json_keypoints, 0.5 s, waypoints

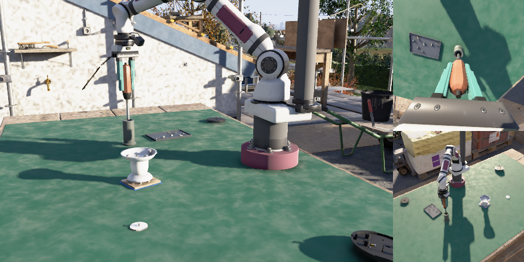R 358 -342 201, 0 0 -100, 94 33 0, 29. Camera 615 1044 391, -33 -91 -24, -94 34 -1
{"arm": {"points": [358.3, -341.7, 321.2, 335.6, -350.3, 201.2, 381.4, -334.2, 201.2]}}

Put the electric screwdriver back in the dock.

{"arm": {"points": [358.4, -340.9, 254.9, 349.2, -344.6, 134.9, 368.1, -338.0, 134.9]}}
